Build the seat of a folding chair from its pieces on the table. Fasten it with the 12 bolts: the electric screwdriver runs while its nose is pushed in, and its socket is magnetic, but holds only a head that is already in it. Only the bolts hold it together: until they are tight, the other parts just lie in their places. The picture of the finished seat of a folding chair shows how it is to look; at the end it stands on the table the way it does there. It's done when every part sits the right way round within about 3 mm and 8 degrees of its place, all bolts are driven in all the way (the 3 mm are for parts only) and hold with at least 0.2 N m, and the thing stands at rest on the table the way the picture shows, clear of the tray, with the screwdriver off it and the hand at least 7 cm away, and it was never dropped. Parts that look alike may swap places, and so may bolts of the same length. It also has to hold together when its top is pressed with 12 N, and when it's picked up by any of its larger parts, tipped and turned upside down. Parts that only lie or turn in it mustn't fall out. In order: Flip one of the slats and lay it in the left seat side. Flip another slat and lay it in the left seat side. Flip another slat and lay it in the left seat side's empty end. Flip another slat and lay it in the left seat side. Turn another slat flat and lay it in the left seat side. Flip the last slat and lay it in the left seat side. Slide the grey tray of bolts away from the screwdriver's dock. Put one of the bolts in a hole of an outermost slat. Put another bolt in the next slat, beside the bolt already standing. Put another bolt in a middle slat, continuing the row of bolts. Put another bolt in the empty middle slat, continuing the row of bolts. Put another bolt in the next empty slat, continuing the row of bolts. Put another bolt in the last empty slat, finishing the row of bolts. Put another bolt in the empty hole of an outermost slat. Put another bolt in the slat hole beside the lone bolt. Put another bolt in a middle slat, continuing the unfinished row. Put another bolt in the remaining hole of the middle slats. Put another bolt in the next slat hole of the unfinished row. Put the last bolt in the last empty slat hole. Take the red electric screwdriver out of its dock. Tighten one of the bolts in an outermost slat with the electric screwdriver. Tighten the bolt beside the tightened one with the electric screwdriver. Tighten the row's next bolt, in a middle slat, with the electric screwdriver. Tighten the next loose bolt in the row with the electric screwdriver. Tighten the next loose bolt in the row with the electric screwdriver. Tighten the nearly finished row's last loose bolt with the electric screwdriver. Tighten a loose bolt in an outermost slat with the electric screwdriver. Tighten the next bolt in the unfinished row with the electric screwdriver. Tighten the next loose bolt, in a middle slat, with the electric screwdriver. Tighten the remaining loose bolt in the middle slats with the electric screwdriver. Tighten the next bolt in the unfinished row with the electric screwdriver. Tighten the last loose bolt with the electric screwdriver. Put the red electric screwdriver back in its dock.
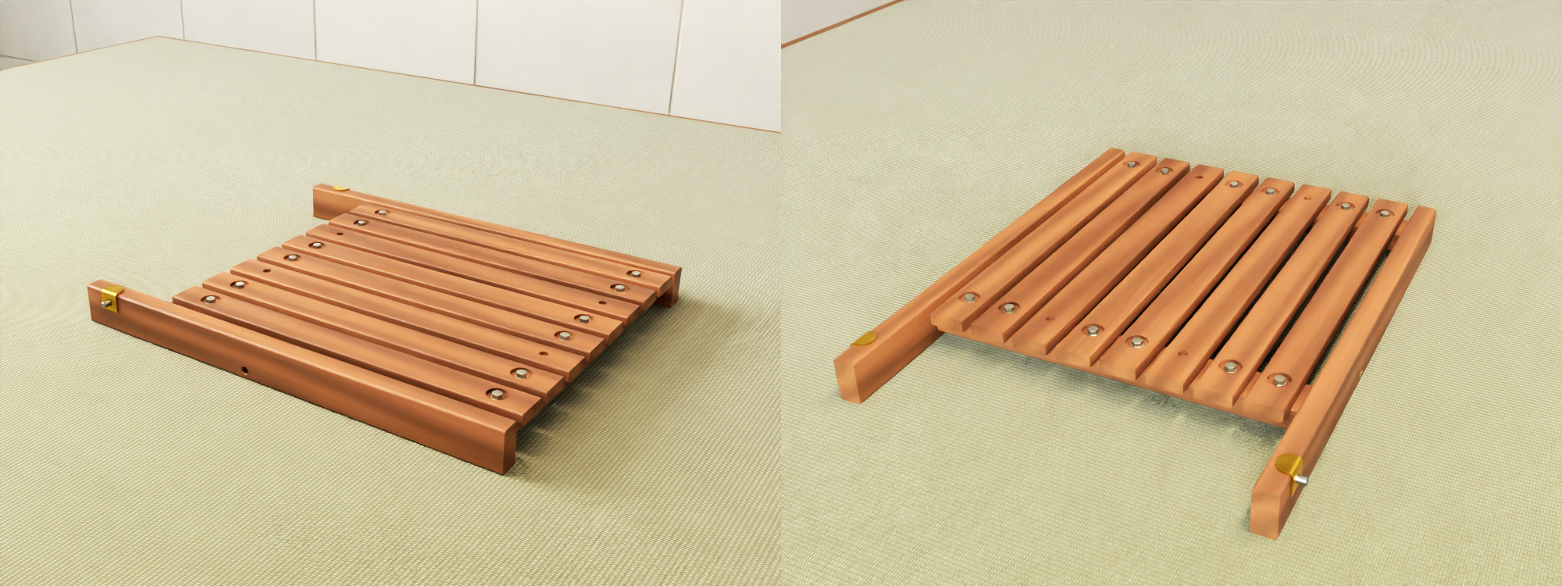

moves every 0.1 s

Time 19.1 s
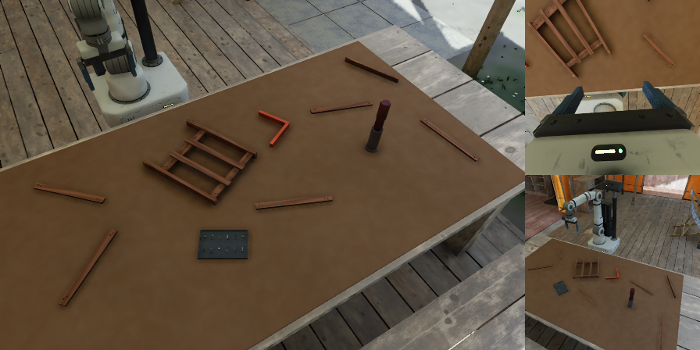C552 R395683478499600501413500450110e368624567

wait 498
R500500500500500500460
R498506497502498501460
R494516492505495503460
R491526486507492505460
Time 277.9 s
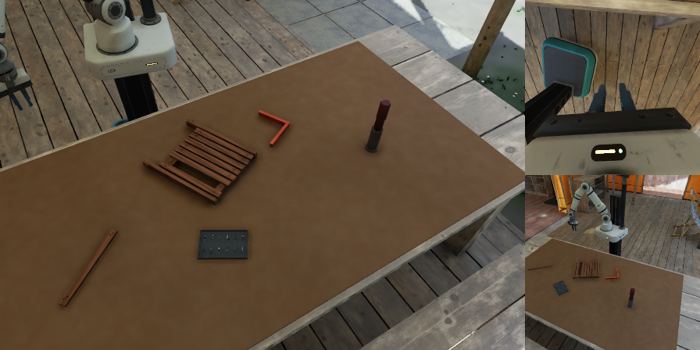C552 R289747522500600501422500437024e321611563

R504500498500499499500
hold
R501500499
hold
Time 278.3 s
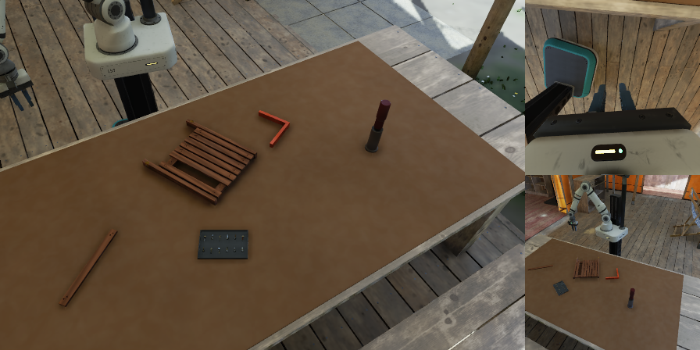C552 R290747522501600501423501437024e322611562

hold
hold
B500500500
hold
hold
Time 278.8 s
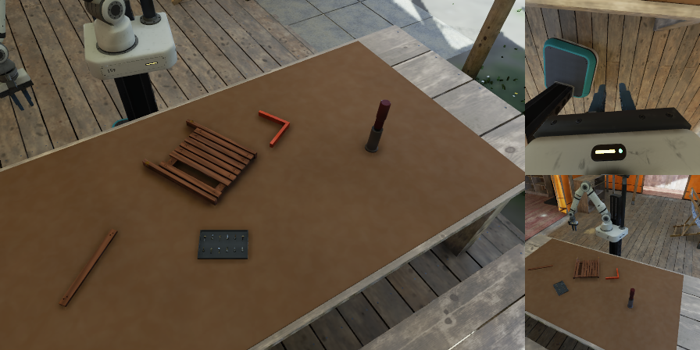C552 R290747522501600501423501437024e321611563

hold
hold
hold
hold
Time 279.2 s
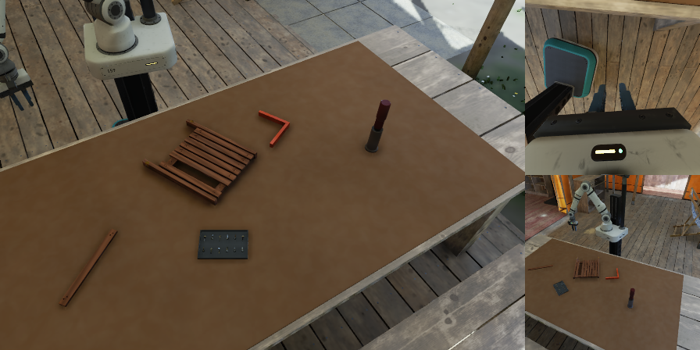C552 R290747522501600501423501437024e322611562

hold
hold
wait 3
R501500499500499500516
R508500491501495501500
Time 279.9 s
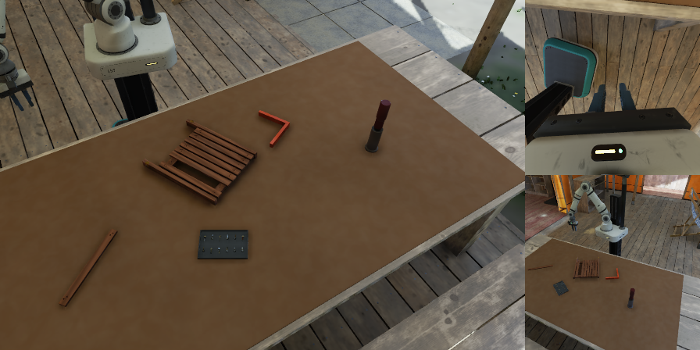C552 R290747521501600501423501436029e322611562

R515501483503491503500
R523501475504487504500
R527501470505484505500
R528501469505482506500
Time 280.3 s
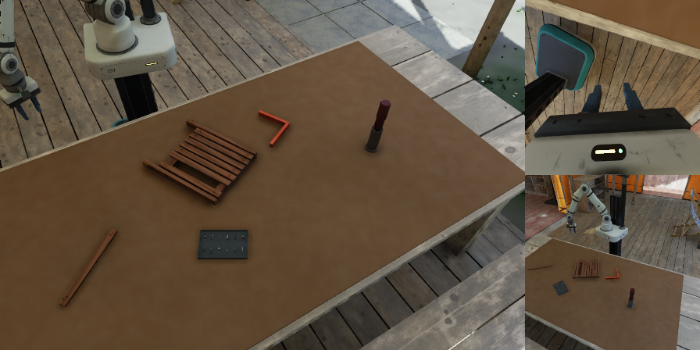C552 R300747510493600507438501422040e328613555

R527501469504482506500
R526502468503482506500
R525502467503483506500
R526502466503483507500
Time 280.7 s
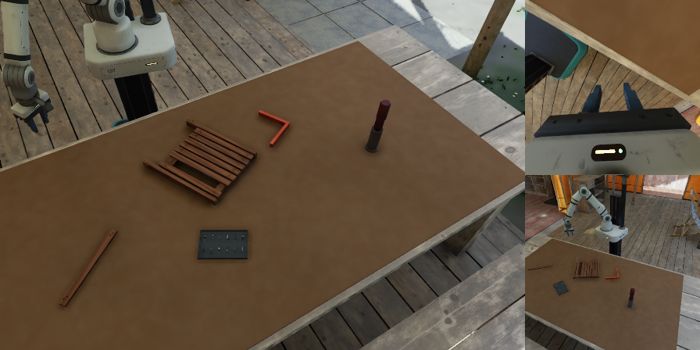C552 R310748498483598509458501409040e336616547

R527502467502482507500
R527501467502482507500
R526501468501483507500
R526502467501483507500
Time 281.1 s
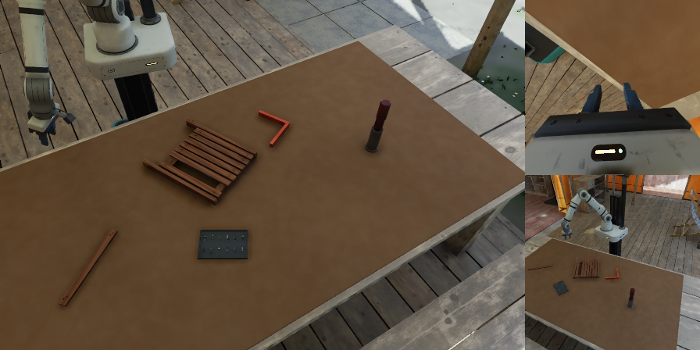C552 R321749484471595506482501402040e346620539

R526502468500482507500
R526502467500482507500
R526501467499482507500
R526502465499483507500
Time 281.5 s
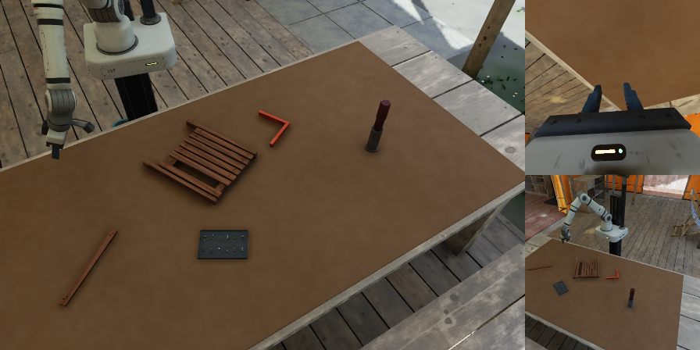C552 R332749470460592497508501400040e355625533

R526501464498483507500
R526501464498482507500
R527501465498482507500
R528501465497482507500
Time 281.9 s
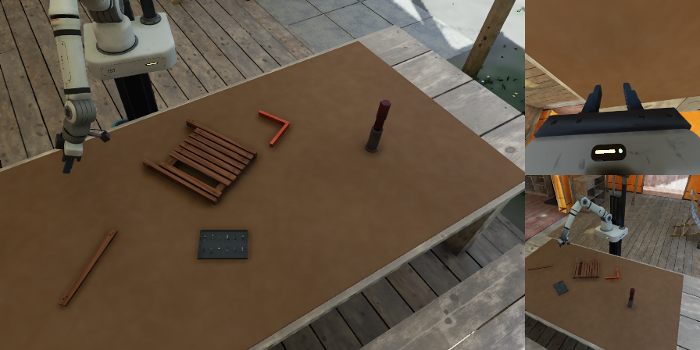C552 R345750453453586482536501407040e363631528

R528501465496482506500
R528500464496482506500
R528500464496483506500
R529500464495483506500
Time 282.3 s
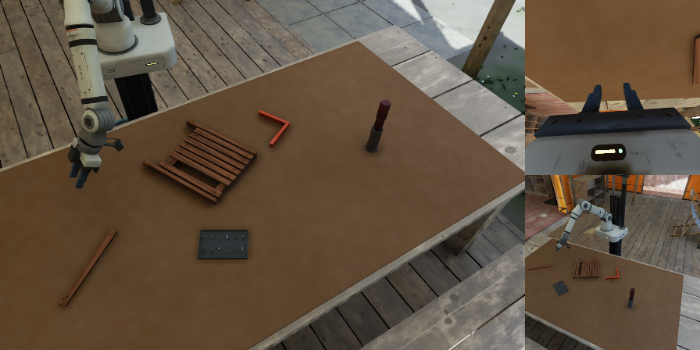C552 R357750438452581466559501419040e371638524

R529500465494482505500
R529500465494482505500
R530501464494482505500
R531502464494482505500
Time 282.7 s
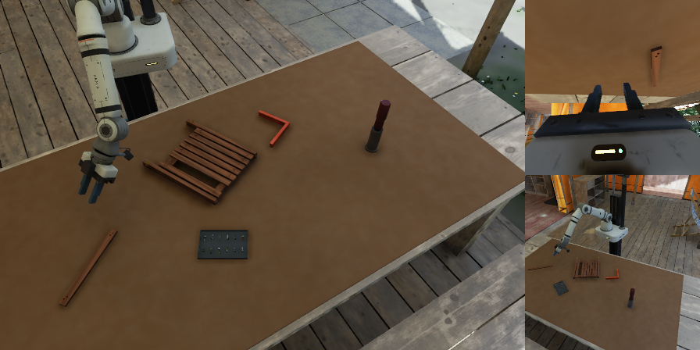C552 R369751423457573447578500437040e376644521

R531502465494482504500
R531502466493482503500
R528504467493483503500
R522512474495487502500
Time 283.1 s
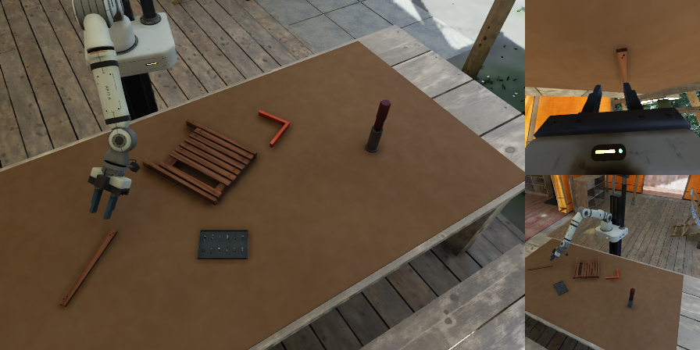C552 R382753409468566432591500458040e380652517

R515520483496491501500
R508523491
R503520497499498500500
R501512499
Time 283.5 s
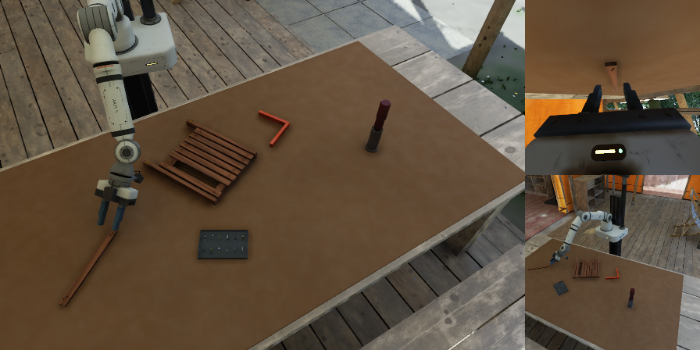C552 R385761405472564429593500464040e382661514

hold
hold
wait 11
R500501500500500500493
R500508500
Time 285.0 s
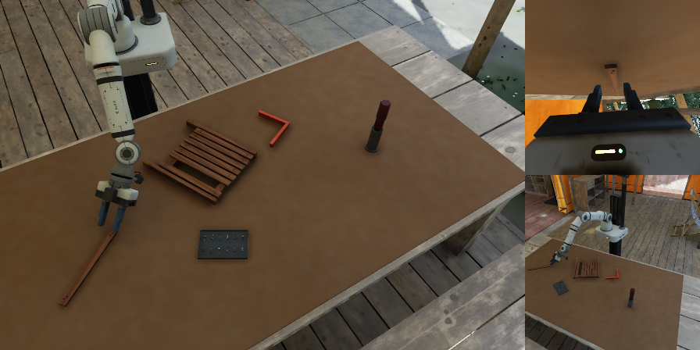C552 R385762405472564428593500464039e382662514

R500514500
R500516500
R500513500
R500509500
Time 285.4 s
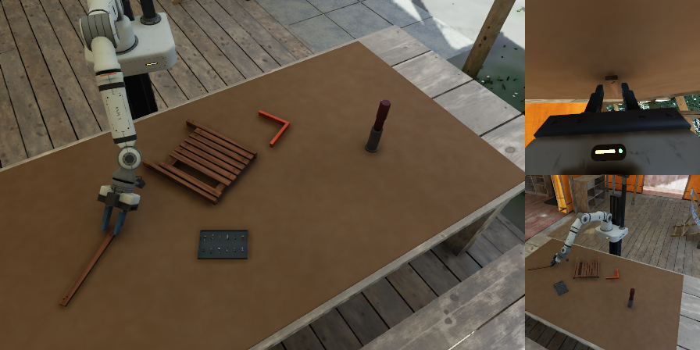C552 R385768405472564428593500464033e382666512

R500508500
R500505500
hold
hold
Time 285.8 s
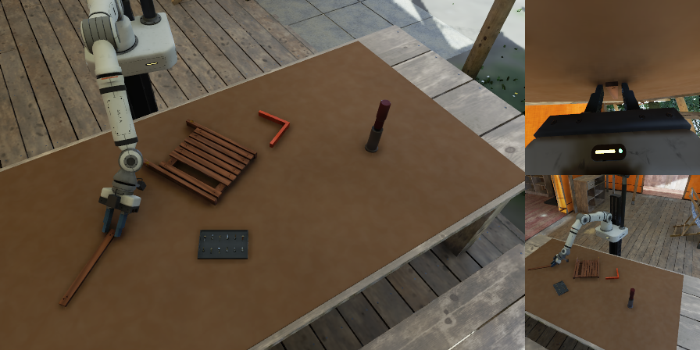C552 R385770405473564428593500464033e382668512

hold
hold
R500500500500500500482
hold
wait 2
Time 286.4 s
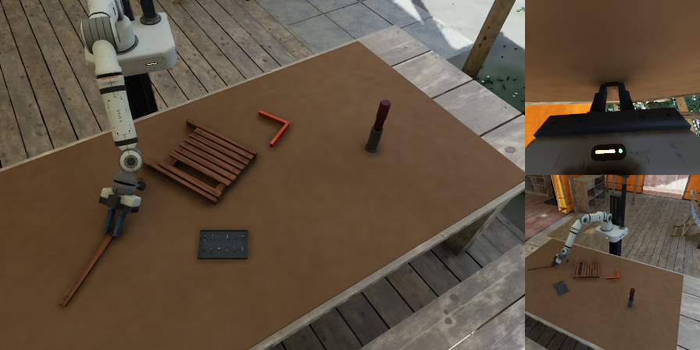C552 R385770405473564428593500464021e382668512

hold
hold
R500500500500500500493
R500500500500500500504
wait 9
R500492500
R499481500
R499470501501502499500
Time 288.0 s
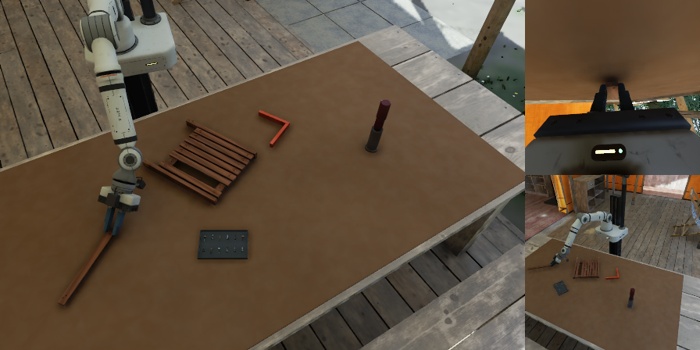C552 R385767405473564428593500464020e382666513

R499466503504504499500
R498464504507508498500
R497465506509511496500
R497465507511513494500
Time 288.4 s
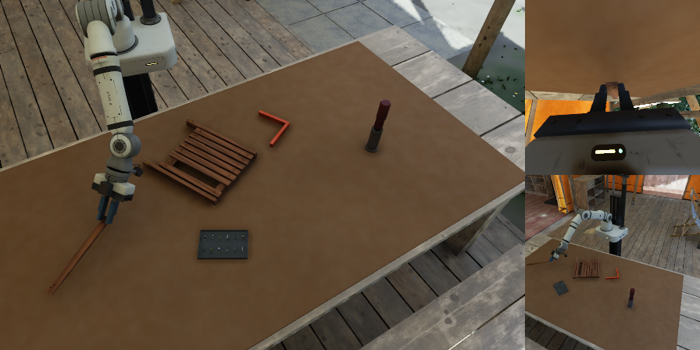C552 R384752407468571438589500454020e381656516

R498467508512514493500
R499467508511514492500
R499468509511514492500
R498468508510514492500
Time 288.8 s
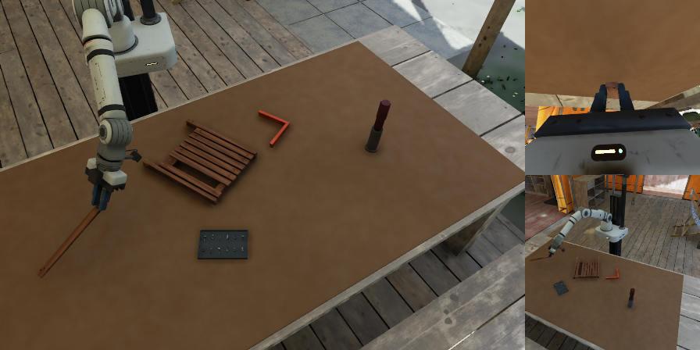C552 R384738410466584457578500437020e380652517

R497470508510514491500
R497472508510514491500
R497473508509514490500
R498475508508514490500
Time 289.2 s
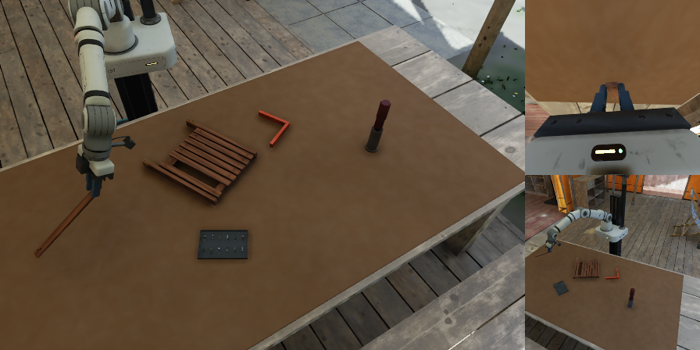C552 R383727413470592474565500424020e377654516

R498478509508514490500
R498481509507514489500
R498483508507514489500
R498483508506513489500
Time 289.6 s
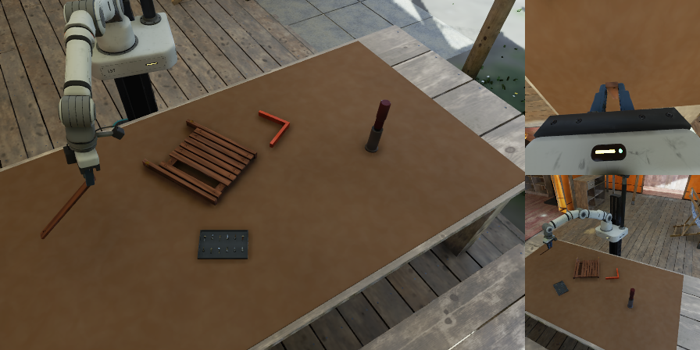C552 R382717417483598491546500411020e374658513

R499485508505513488500
R499484509505514488500
R499483509505514487500
R499486509504514487500
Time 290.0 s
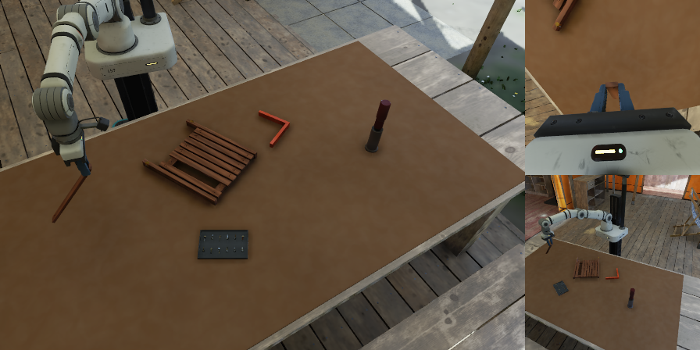C552 R382711421500600500528500404020e369658512

R499487509503514487500
R499488509502514487500
R500490508501514487500
R500492508501513487500
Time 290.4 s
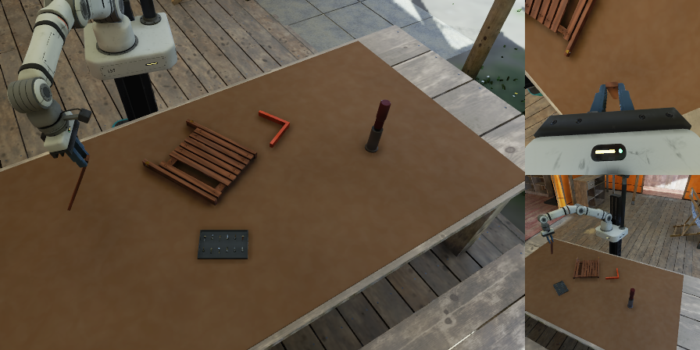C552 R382706424520598501507500400020e363649516

R500493509500513487500
R500494508500514487500
R499493508499514487500
R499494507498514487500
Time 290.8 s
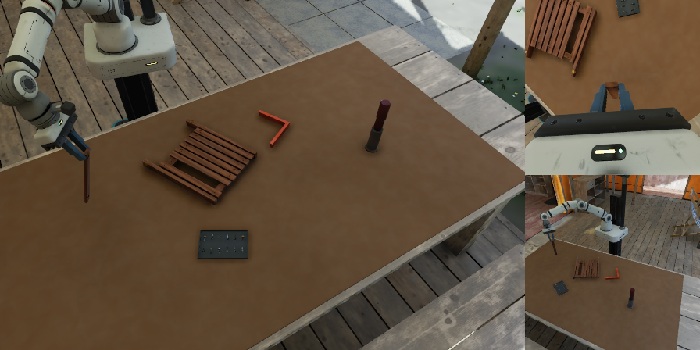C552 R382703427538592495487500401020e357638522

R500495508497514487500
R500497508497513488500
R499499508497513488500
R499502508496514488500
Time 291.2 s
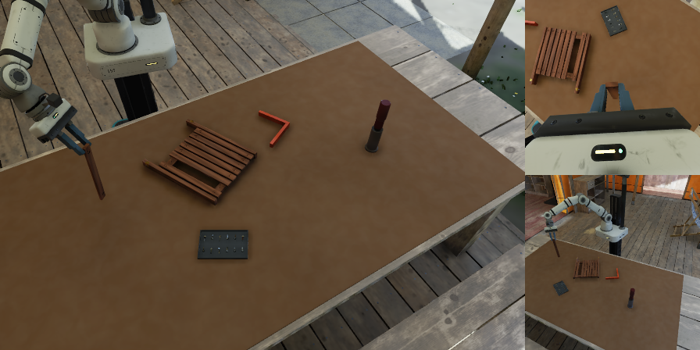C552 R382702431552584483468500405020e353628530

R499504508495514488500
R500506507494513488500
R500508506494513488500
R500509507493514489500
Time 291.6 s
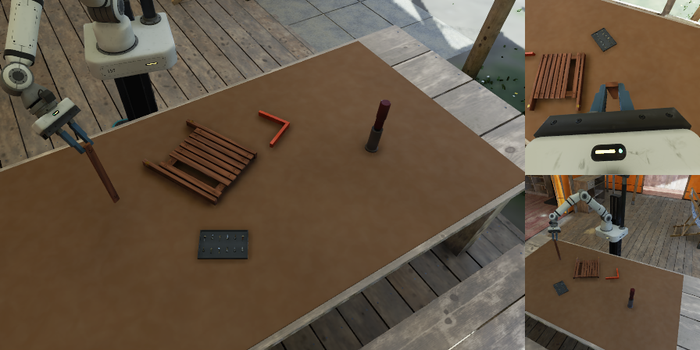C552 R382705433561571465449501414020e351621537

R501509508493514489500
R500509508492514490500
R499510506492513490500
R499509507491513490500
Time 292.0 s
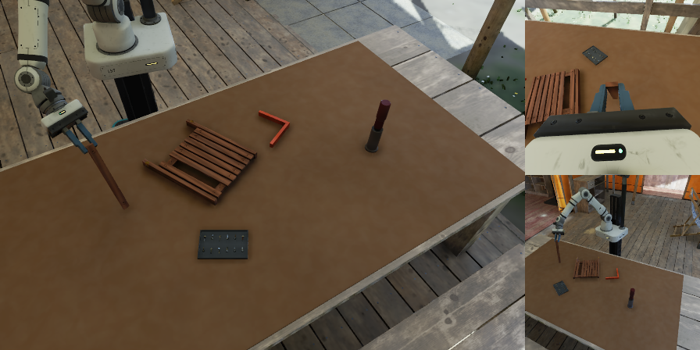C552 R382709437561557445433500426020e351618541

R498509507491513491500
R498512505493510494500
R499514503496506497500
R498516503500503499500
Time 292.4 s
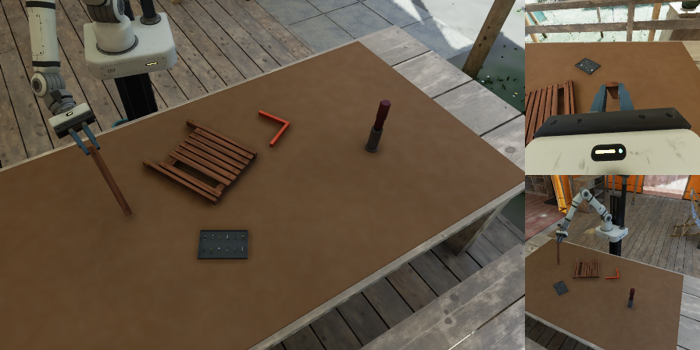C552 R381713439557545432423500436020e351618541

R496515506503501502500
R490515512507500506500
R484516519511500509500
R481521524514500512500
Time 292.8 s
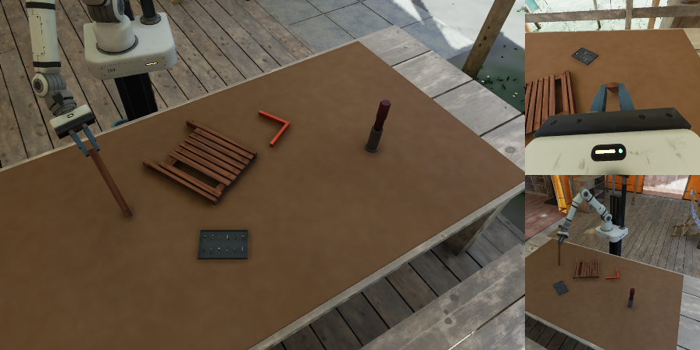C552 R377720444553554435422500437021e350618542

R480524524516500513500
R481526523517500513500
R481527522516500513500
R482529521516500513500
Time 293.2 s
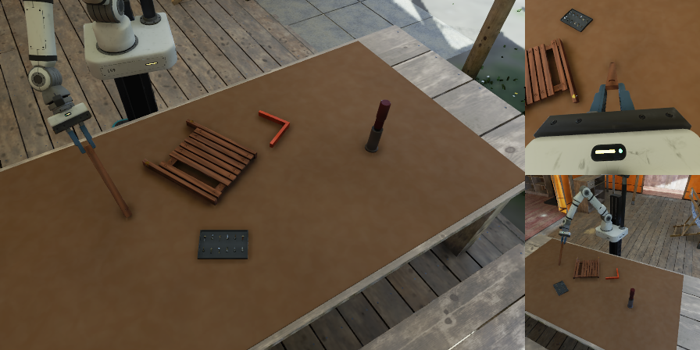C552 R369730454542575449422500437021e350615545

R483530520516500513500
R484531520516500513500
R485533520516500513500
R486536518515500513500
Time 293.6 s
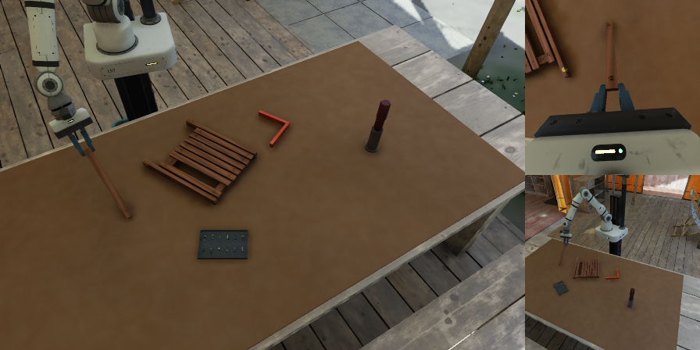C552 R362743463527591468423501437021e351618541

R486538517515500513500
R488536513514500511500
R492532509511500510500
R495527506509500508500
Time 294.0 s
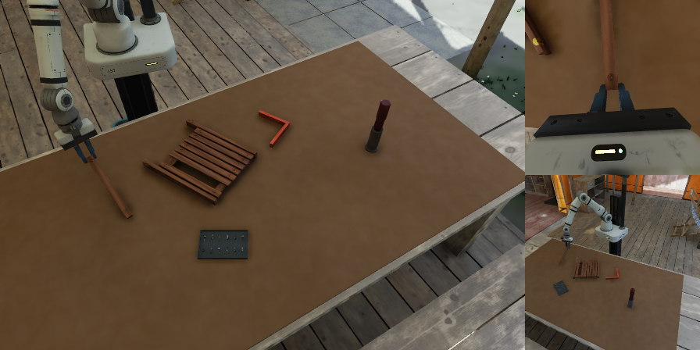C552 R358756468513598485423501437021e352626532

R497522505507500506500
R497520503506500505500
R498520503506500505500
R499518503505500505500
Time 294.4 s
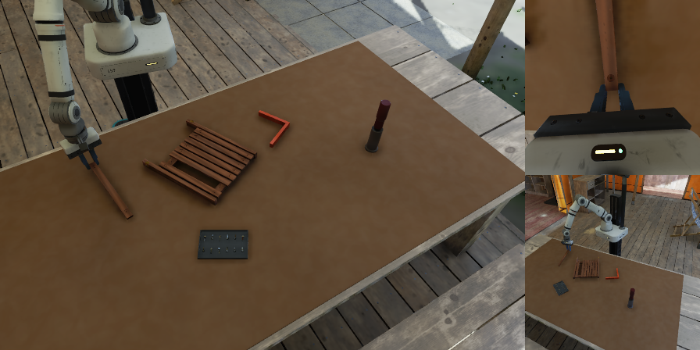C552 R356767470503600496422500437021e354633526

R499515502504500504500
R499509502
R499504501501500501500
hold
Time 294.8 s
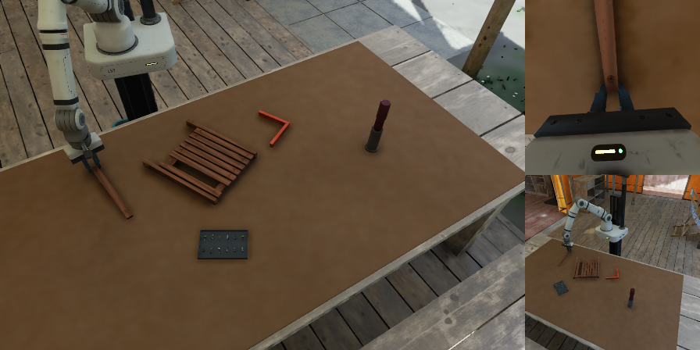C552 R356771470499600500422500437020e355636524

hold
hold
R500500500500500500515
R500500500500500500510
hold
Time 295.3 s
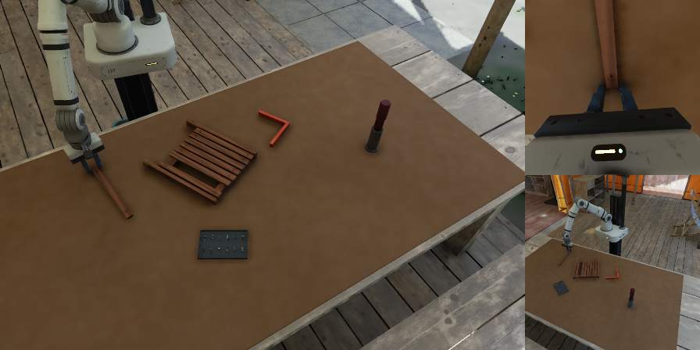C552 R356771470499600500422499437033e356636523

hold
hold
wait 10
R501494500500500500506
R501485499
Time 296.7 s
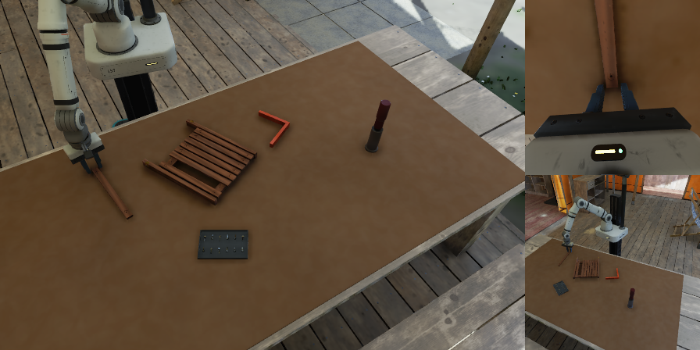C552 R356771470499600500422500437033e356636524

R507478492
R517476480
R525477469
R527479466
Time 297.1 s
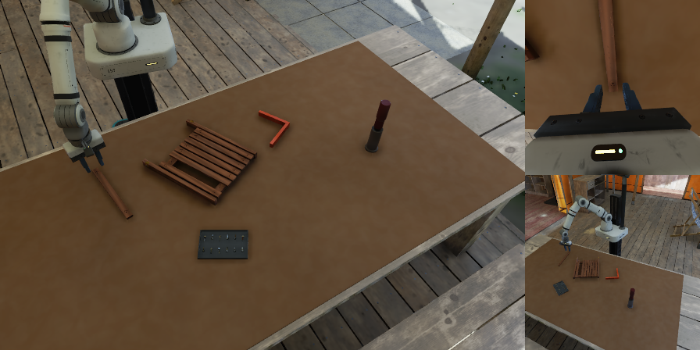C552 R362761463499600500423499437036e359634526

R523488470
R518503478
R511516487
R505520493
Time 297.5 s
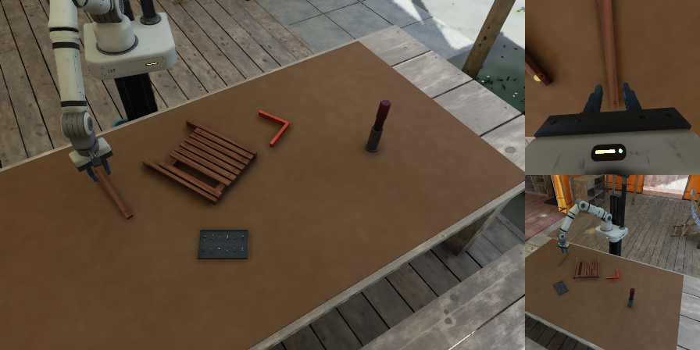C552 R370761453499600501422500437036e363640521

R502515498
R500507500
R500501500
hold
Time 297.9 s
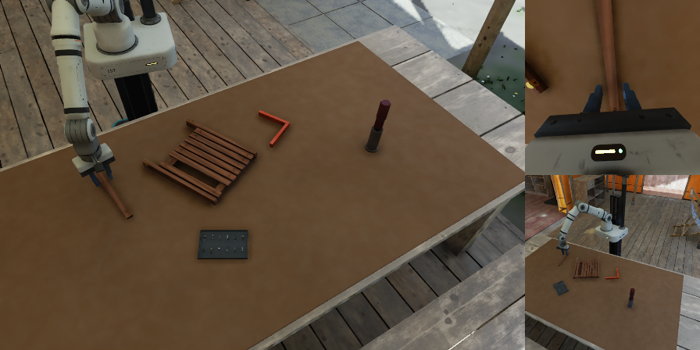C552 R370765452499600500422499437036e364643520

hold
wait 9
R500503501500500500495
R500509501
R500513501
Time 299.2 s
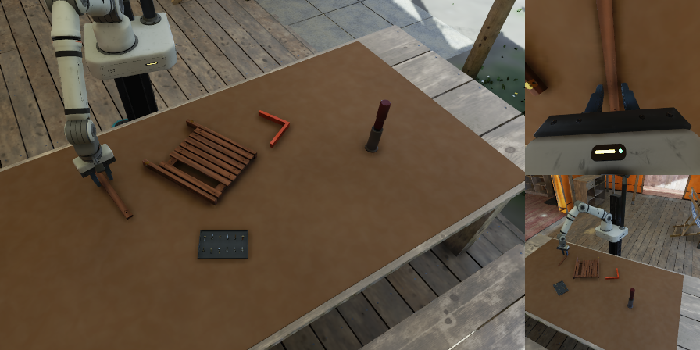C552 R370767453499600500422499437031e364643519

R500512500
R500508500
R500504500
hold
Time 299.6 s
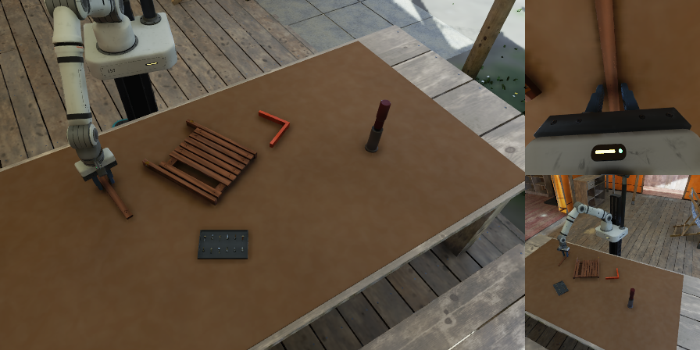C552 R370771452499600500422499437031e364646518

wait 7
R500500500500500500485
hold
hold
hold
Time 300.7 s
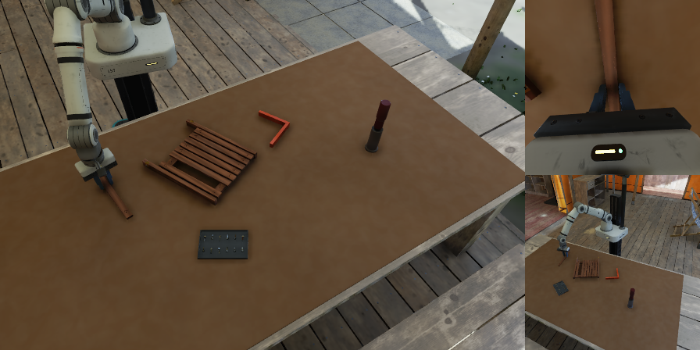C552 R370771452499600500422499437021e364646518

hold
hold
R500499500500500500494
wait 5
R499492501
R499481500
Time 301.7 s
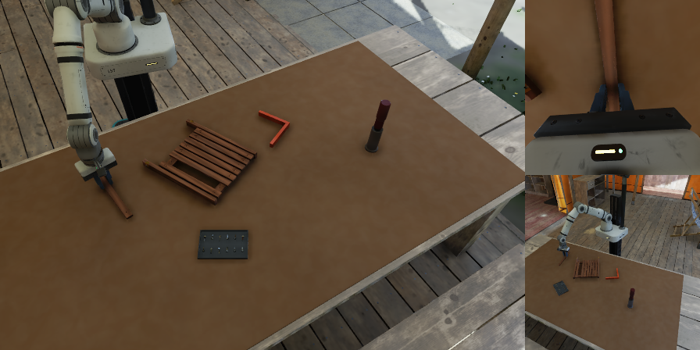C552 R370770452499600500422499437020e364645518

R502473500500503500500
R506471500501507500500
R511478501501512500500
R516487501500516500500
